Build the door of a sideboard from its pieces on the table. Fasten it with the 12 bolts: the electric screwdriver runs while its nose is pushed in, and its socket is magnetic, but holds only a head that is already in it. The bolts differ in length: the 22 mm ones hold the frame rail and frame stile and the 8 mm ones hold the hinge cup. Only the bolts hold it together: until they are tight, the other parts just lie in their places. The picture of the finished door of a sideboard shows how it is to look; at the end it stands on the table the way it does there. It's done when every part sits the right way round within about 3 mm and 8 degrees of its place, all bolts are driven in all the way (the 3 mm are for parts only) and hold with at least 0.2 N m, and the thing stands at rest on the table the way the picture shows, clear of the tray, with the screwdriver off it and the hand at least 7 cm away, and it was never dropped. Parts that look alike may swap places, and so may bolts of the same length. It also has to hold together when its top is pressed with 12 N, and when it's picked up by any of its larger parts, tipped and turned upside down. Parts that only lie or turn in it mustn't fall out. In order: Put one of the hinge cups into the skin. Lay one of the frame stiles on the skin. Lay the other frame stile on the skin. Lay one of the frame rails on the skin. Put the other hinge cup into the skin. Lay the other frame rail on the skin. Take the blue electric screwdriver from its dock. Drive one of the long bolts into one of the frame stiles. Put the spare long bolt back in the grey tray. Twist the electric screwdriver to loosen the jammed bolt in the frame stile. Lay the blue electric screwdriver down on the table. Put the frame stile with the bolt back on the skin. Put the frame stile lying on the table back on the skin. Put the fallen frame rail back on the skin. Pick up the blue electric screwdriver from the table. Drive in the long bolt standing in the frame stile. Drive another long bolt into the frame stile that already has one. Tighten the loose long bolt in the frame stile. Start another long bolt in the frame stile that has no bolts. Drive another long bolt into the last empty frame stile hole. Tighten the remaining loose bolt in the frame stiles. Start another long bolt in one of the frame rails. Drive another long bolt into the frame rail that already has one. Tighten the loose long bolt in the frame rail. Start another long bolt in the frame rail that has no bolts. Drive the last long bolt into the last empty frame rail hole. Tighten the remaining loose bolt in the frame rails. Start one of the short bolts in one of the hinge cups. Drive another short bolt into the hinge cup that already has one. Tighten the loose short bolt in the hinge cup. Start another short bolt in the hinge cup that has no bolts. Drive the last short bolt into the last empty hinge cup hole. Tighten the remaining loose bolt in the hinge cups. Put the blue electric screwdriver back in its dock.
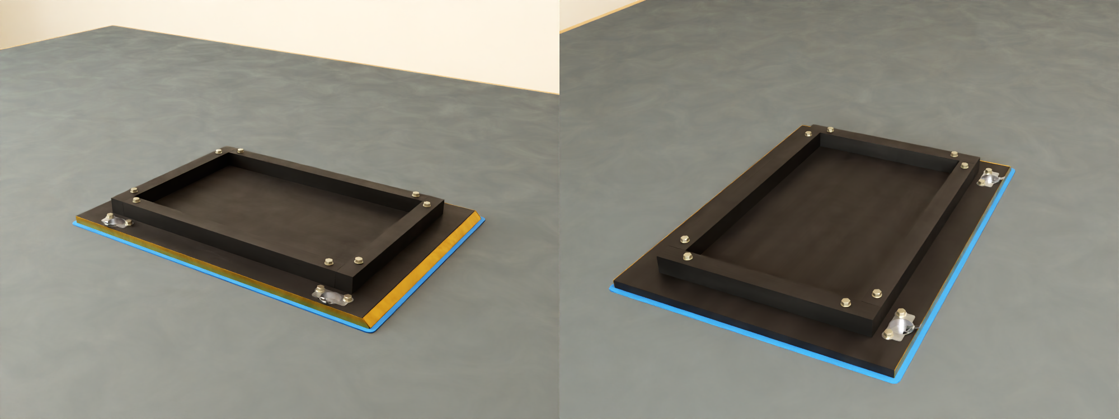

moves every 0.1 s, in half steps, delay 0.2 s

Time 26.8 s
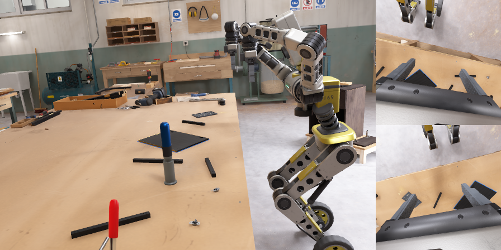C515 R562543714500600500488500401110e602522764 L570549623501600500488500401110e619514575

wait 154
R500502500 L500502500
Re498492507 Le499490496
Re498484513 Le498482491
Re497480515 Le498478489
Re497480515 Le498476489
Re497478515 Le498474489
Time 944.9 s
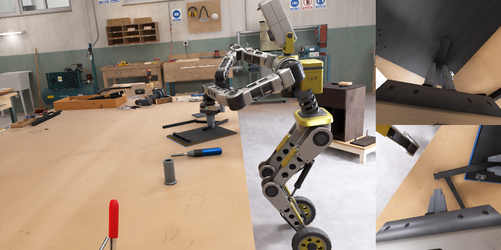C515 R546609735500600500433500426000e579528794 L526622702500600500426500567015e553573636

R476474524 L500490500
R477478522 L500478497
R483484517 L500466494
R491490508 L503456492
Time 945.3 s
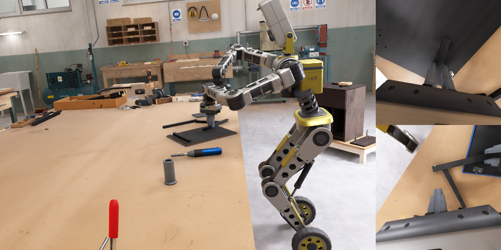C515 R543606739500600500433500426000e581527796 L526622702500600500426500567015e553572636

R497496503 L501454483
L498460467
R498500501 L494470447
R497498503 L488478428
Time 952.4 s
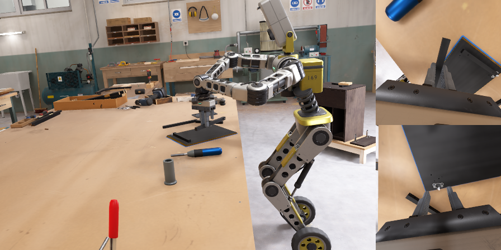C515 R523614713500600500412500453037e566536766 L515602638500600500426500567015e570559594

R502528499500516500495
R502522499500510500500
R503516500499504498495
R501512502500502500500
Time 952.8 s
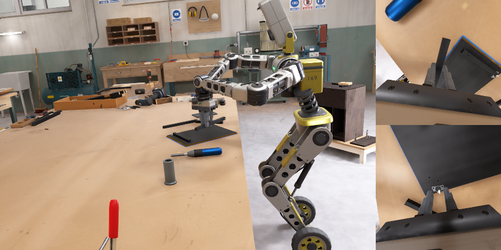C515 R523619712500600500407500462027e565537765 L515602638500600500426500567015e570560594

R500508500500500500496
R500508500500500500500
R500506500
R500506500
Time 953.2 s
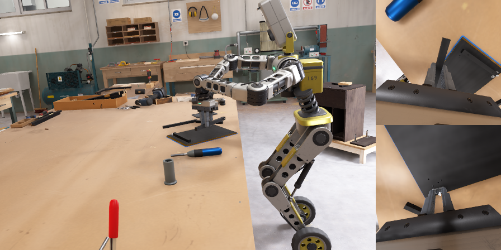C515 R523622713501600500407500464018e565539764 L515602638500600500426500567015e570560594

hold
R499502498500498500500
R499500498500496500500
R500500500500492500500
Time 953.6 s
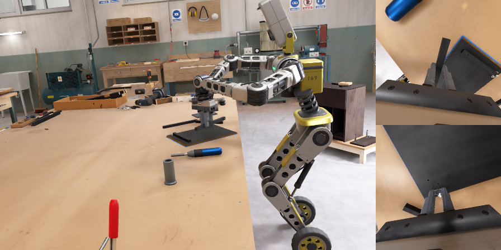C515 R523623712501600500407500465018e565540764 L515602638500600500426500567015e570560594

R500500500500488500500
R500500500500486500500
R500500500500486500500
R500500500500488500500
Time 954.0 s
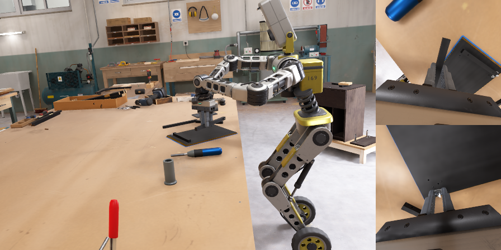C515 R523623712501600500409500459018e565540764 L515602638500600500426500567015e570560594

R500498500500492500500
R500496500
R500490500
R501484502
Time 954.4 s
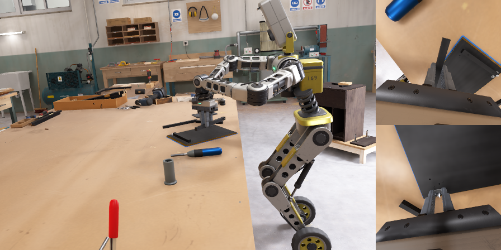C515 R523623712501600500412500452018e565540764 L515602638500600500426500567015e570560594

R501476502500500500524
R498466501
R498462501500502500500
R498468501
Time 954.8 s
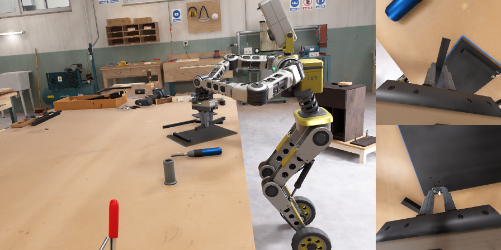C515 R523620712500600500413500451022e565538765 L515602638500600500426500567015e570560594

R500482500
hold
hold
R500500500
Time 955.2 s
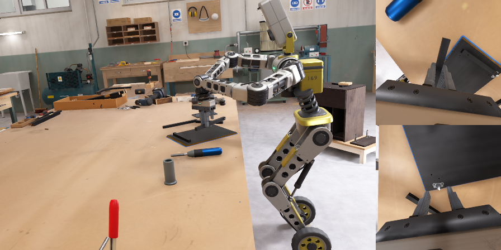C515 R523613713500600500412500452042e566535766 L515602638500600500426500567015e570560594

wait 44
R500504500500502500495
R500510500500504500500
R500518500500508500495
R502528499500512500500
R500530497500514500495
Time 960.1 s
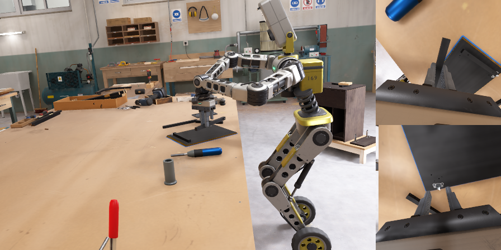C515 R523614713501600500412500453037e566536766 L515602638500600500426500567015e570560594

R500526497500510500500
R500518500500506500495
R501514502
R501510502500500500495
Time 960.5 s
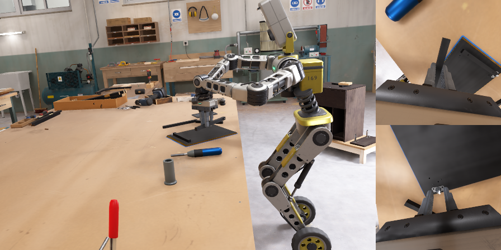C515 R523620712501600500408501461026e565539765 L515602638500600500426500567015e570560594

R500506500
R500506500
R502506499
R502504499
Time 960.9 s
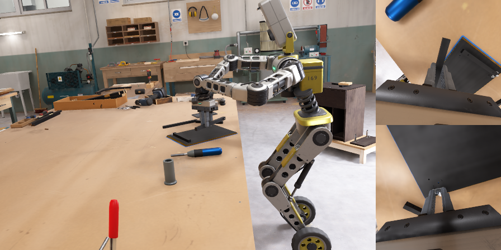C515 R523622712501600500408501462016e565540765 L515602638500600500426500567015e570560594

R500502500
R498502501500500500503
hold
R500500500500500500495
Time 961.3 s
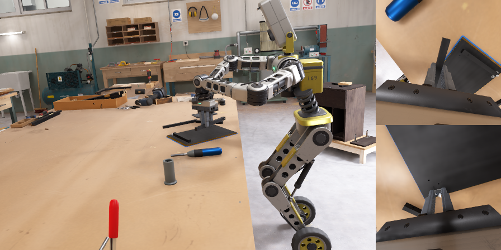C515 R523623712501600500408501462016e565540764 L515602638500600500426500567015e570560594

hold
hold
hold
hold
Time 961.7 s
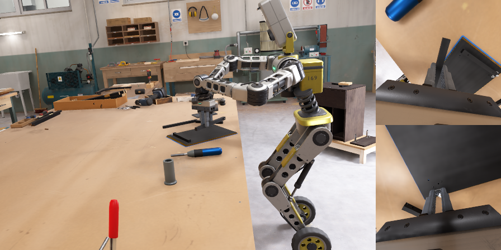C515 R523623712501600500408501462014e565540764 L515602638500600500426500567015e570560594

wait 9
R500502500
hold
R500504500500496500500
R500504500500494500500
R500504500500494500500
R500504500500494500500
R500504500500492500500
R502504499500492500500
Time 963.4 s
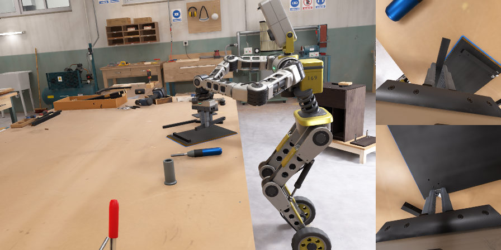C515 R523623712500600500409500459014e565541764 L515602638500600500426500567015e570560594

R502504499500492500500
R502504499500492500500
hold
R500504500500496497500
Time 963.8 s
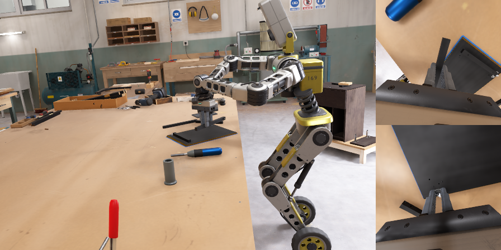C515 R523623712500600500411500454014e565541765 L515602638500600500426500567015e570560594

hold
R500500500500500500500
R500498500
R500492500
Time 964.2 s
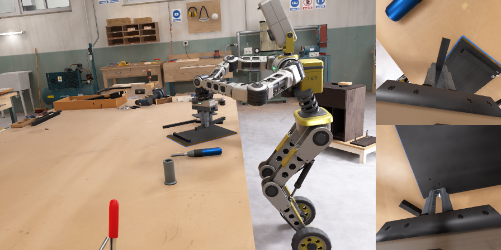C515 R523623712501600500413501452014e565541764 L515602638500600500426500567015e570560594

R500486500
R501484502500500500528
R501474502
R501464502e503472503
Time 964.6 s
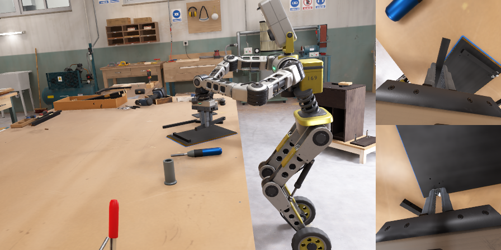C515 R523621712501600500412500452014e565540765 L515602638500600500426500567015e570560594

R500464500
R500472500
R501486502
R500494500
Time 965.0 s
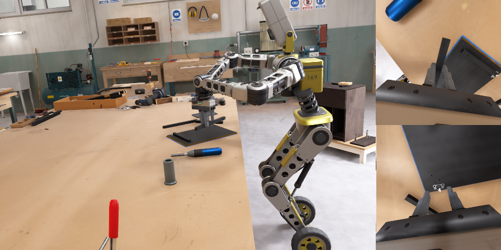C515 R523615713500600500412500452042e566535765 L515602638500600500426500567015e570559594

hold
hold
hold
hold
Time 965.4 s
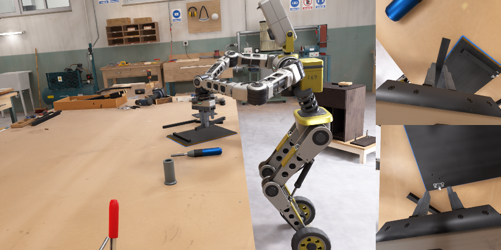C515 R523613712501600500412500452042e566534766 L515602638500600500426500567015e570559594

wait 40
R500500500500502500495
R500506500
R500514500500504500500
R500524500500506500495
R498530501500508500500
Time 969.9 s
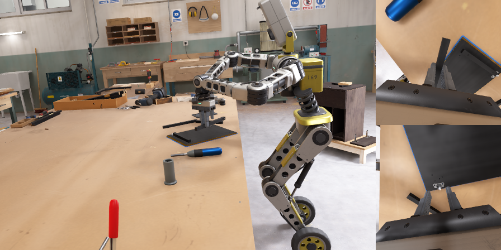C515 R523613712501600500412501453037e566535766 L515602638500600500426500567015e570559593

R498528501500508500495
R498522501
R500516500500502500495
R500512497
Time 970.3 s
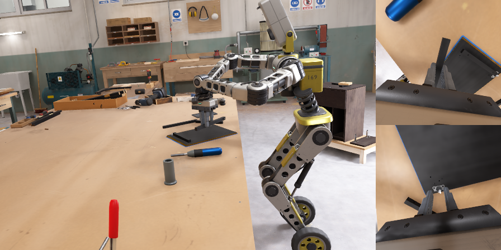C515 R523619713501600500410501457027e565538765 L515602638500600500426500567015e570559593

R500508497500500500495
R500506500
R500506500500500500497
R500504500
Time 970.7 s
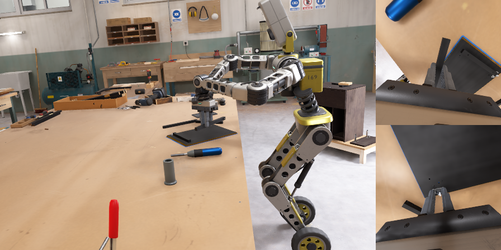C515 R523622712501600500409501458017e565539764 L515602638500600500426500567015e570559593

R500504500
R500502500
hold
hold
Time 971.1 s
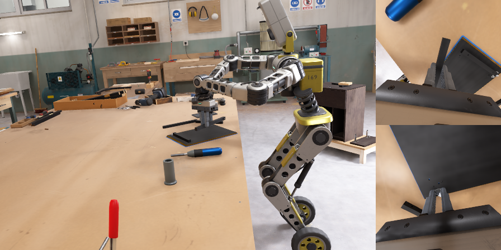C515 R523623712501600500409501458014e565540764 L515602638500600500426500567015e570559593

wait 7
R500502500
hold
R500504500
R500504500500498500500
R500504500500496500500
R500504500500494500500
R500504500500492500500
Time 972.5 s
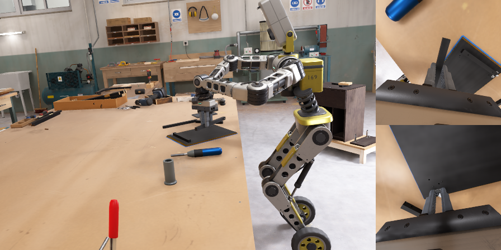C515 R523623712501600500409501458014e565540764 L515602638500600500426500567015e570559594

R500504500500492500500
R500504500500494500500
R500504500500494500500
R500504500500494500500
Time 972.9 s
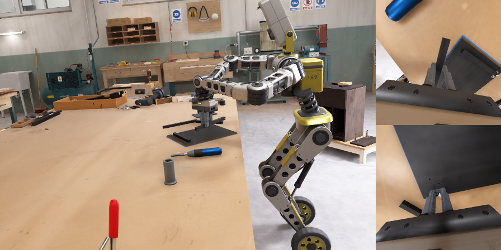C515 R523623712500600500412500453014e565540764 L515602638500600500426500567015e570559594

hold
R502504499500496500500
hold
R502502499
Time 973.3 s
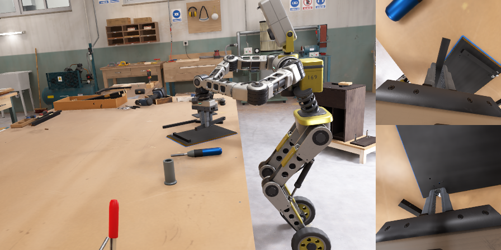C515 R523623713500600500413500450014e565540764 L515602638500600500426500567015e570559593

R500498500
R502492499
R500486500
R500484500500500500528
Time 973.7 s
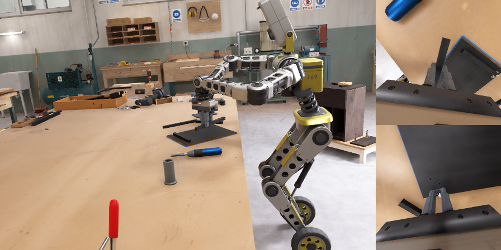C515 R523623712500600500414500449014e565540764 L515602638500600500426500567015e570559593

R500474500500502500500
R502462499500504500500
R500464500500504500500
R498474501499504498500
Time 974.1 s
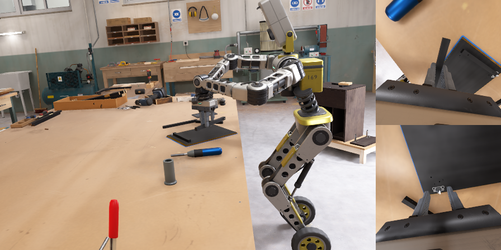C515 R523618712500600500413500450042e565538765 L515602638500600500426500567015e570559593

R500486500
hold
hold
hold
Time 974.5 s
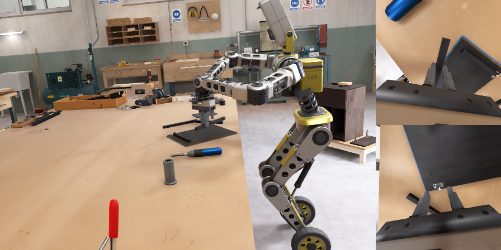C515 R523613712501600499412500452042e566535766 L515602638500600500426500567015e570559593

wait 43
R500498500 L500500500500502500500
R498490501 L502498506499510498500
R498478501500502500500 L506498513497522497500
R497462503502508499500 L510496523493540495500
R495450504503516495503 L511492531490558495500
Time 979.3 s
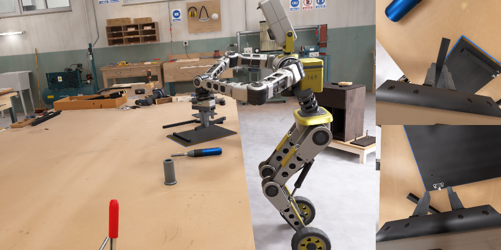C515 R523612712501600500412500452042e566535766 L515602639501600500428501569015e569559594

R494448508505534488500 L513490536488570495500e474486525
R492454512506550482500e502486477 L513488539486576493500e474474525
R490462516504564478500 L514488541486578496500e475464527
R488464516503570476500 L514486544486578499500
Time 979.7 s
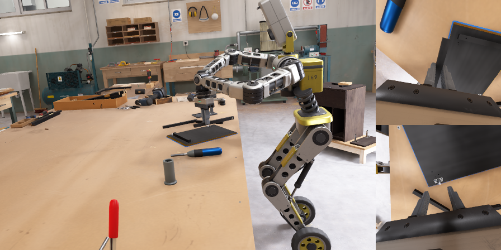C515 R522604713504600501408504460045e566531765 L517601644503600494453507588015e565558598

R489470515499574474500 L513488542484578500500e481470524
R488468513496574474500 L510488542486578502500e483464523
R488468513492574475500 L508486543487576503500
R486468512489572475500 L510488545487576506500
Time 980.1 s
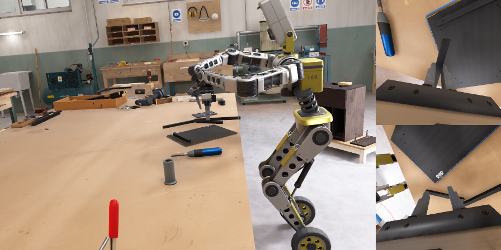C515 R520595716522597496403522513045e566531760 L520598654497598481516519597015e560551604

R484470512486572478500 L508488546488578508500
R482470510483574480500 L507486547491578511500
R479468510480574483500 L507486547492578512500
R477468510477574486500 L508488549492578512500
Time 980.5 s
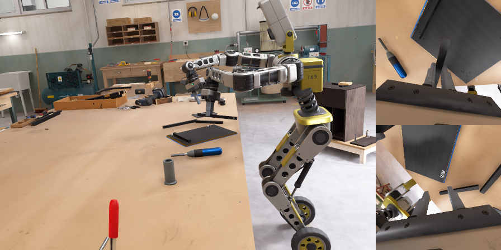C515 R517588719531591474429541558045e566533763 L522596663481596478564529571015e558547608

R475468511477574488500 L508488552495578512500
R474466512477572491500 L507486554497578515500e505488493
R474468512475568495500e537486576 L507486554500578516500e507500486
R475472511477560498500 L510486555502578514500
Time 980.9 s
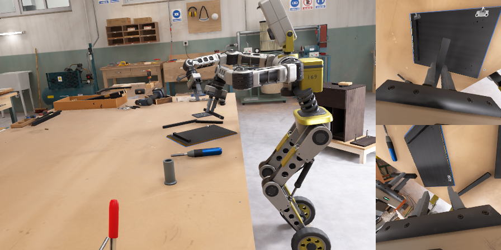C515 R513582721521583448467556576045e569533778 L523593672464592487588538529015e557545608

R484478509484542500500 L512486556505578515500
R491490505492524499500 L513488555506578513500
R494496502497512500500 L515488554508578512500
L517488554509578513500
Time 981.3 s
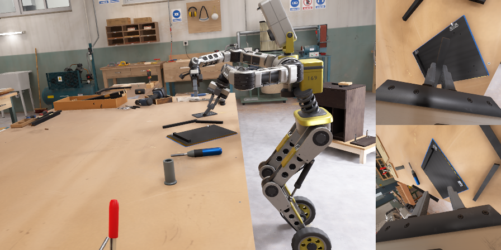C515 R507576723493572431507570572045e576530791 L525590685453587516582549472015e559546605

L519486555510580512500
L522484555512580508500
L525486553514578507500
L526486551515578505500
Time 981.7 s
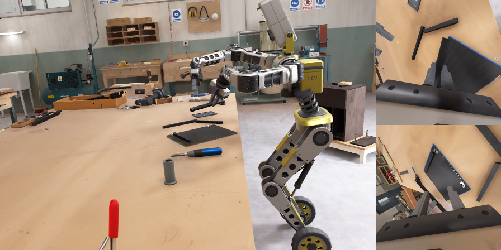C515 R507575724490571430511570570045e577530793 L528588696461582543555557440015e562548601

L525488547514572504500
R500500500 L520488541513564502500
L515492529510546502500
L510496518506528500500
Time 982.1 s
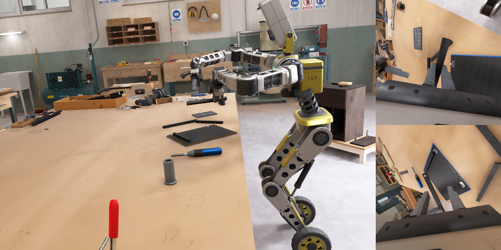C515 R507575724490571430510570570045e577530793 L533585707490575565513566426015e560552604

L507498508501514502500
hold
hold
hold
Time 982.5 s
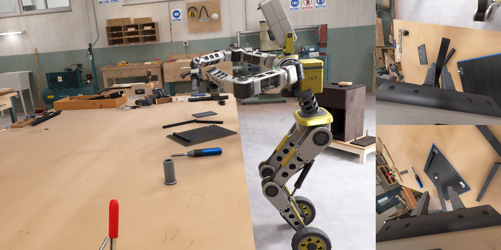C515 R507575724490571430510570570045e577530793 L536583713510571570491570430015e558555608

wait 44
R500502497
R502506493
R507512486
R513520481
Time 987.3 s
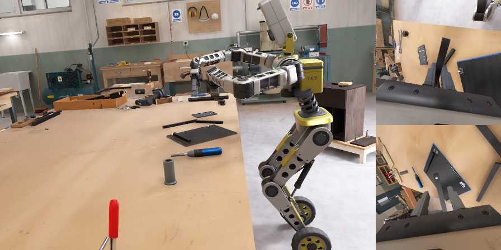C515 R507575723490571430510570570045e577530793 L536583713510571569490570429015e558555608

R514524477497500500500
R512526477
R507522478
R504518480
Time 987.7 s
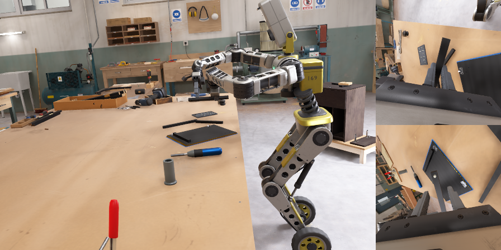C515 R509579720490571430510571570045e577531793 L536583712510571569490570429015e558555608

R499512487
R499506493
R500502497
hold
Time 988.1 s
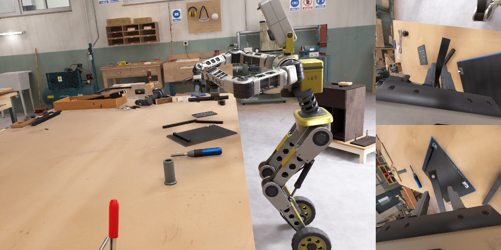C515 R510583716490570429510571569045e576532792 L536583712510571569490570429015e558555608

R500500500
R500500500500500500460
R500500500500500500460
R500500500500500500472
hold
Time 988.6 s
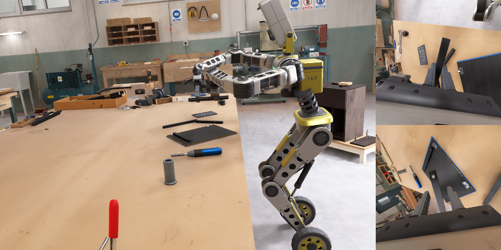C515 R510583715490570429510571569028e576532792 L536583713510571569490570429015e558555608

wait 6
L500500500500500500531
hold
hold
hold
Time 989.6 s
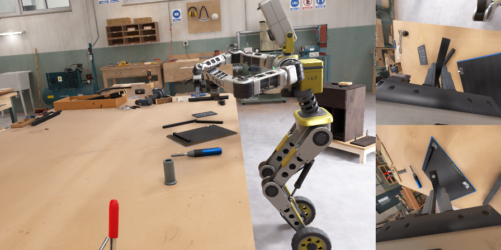C515 R510583715490570429510571569014e576532792 L536583713510571569490570429016e558555608

hold
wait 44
L499496496
L498490489
L497478476
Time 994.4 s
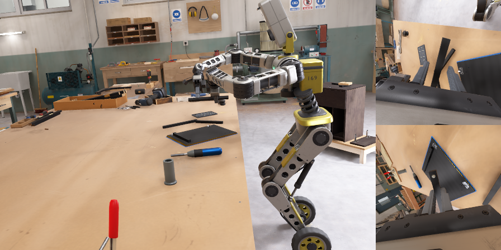C515 R510583715490570429510571569014e576532792 L536583713510571569490570429046e558555608

L494468463499496496500
R504502505503498500500 L493466458495486488500e513474475
R510510512507490499500 L490476461490474477500
R525520526516478500500 L492492467487462466500
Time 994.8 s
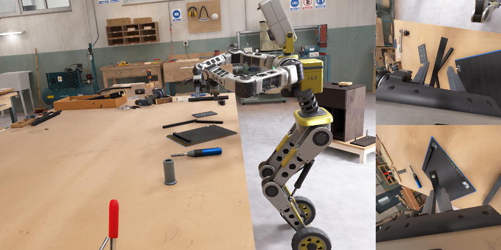C515 R510583715490570430510571570014e576532792 L536578706510571569494570429046e560553605

R542534546527464501500 L491508474483452456500
R555544563535454501500 L493514480481444453500
R563552575541446504500 L493514480479440455500
R565556578543440510500 L494514478479438455500
